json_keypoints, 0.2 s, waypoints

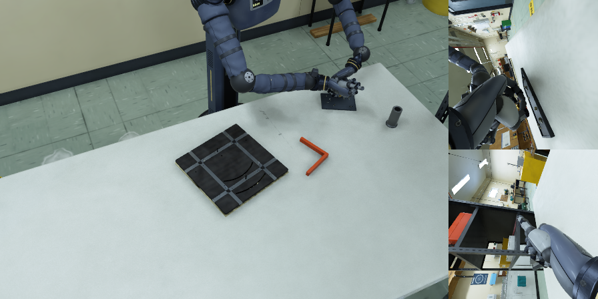R 562 160 202, 34 87 36, 92 -22 -34, 0, tips 66 95 80, 21 34 65, 5 30 59, -11 26 54, -28 40 72. L 469 171 23, 66 -55 -50, 64 77 1, 0, tips 18 -39 106, 19 -52 108, 7 -44 68, -10 -41 60, -21 -40 55. Base. Camera 1246 -1119 1369, -49 41 -77, 64 77 0
{"right": {"points": [521.2, 56.0, 159.1, 552.6, 162.5, 205.8, 570.9, 158.2, 199.1], "thumb": [65.7, 95.1, 80.0], "index": [21.4, 33.6, 64.8], "middle": [5.4, 30.1, 58.9], "ring": [-11.4, 26.4, 53.6], "little": [-27.7, 40.1, 71.6]}, "left": {"points": [389.6, 237.3, 83.7, 475.8, 178.5, 23.5, 463.0, 163.2, 23.4], "thumb": [17.6, -39.3, 105.9], "index": [19.3, -52.1, 107.6], "middle": [6.7, -44.0, 67.6], "ring": [-9.6, -41.0, 60.3], "little": [-21.5, -40.3, 55.0]}, "base": [0.0, 0.0, 0.000]}

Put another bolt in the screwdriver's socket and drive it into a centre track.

{"right": {"points": [520.5, 56.7, 157.9, 551.0, 163.7, 203.7, 569.4, 159.4, 197.2], "thumb": [64.0, 96.0, 80.1], "index": [21.5, 33.9, 62.5], "middle": [5.3, 32.7, 59.5], "ring": [-11.1, 28.8, 51.6], "little": [-27.9, 41.2, 70.5]}, "left": {"points": [389.5, 237.9, 84.3, 475.7, 179.3, 24.0, 462.7, 163.8, 23.9], "thumb": [17.7, -40.3, 105.6], "index": [19.9, -49.8, 106.0], "middle": [6.7, -44.2, 67.7], "ring": [-9.6, -40.2, 60.6], "little": [-21.3, -40.3, 55.2]}}
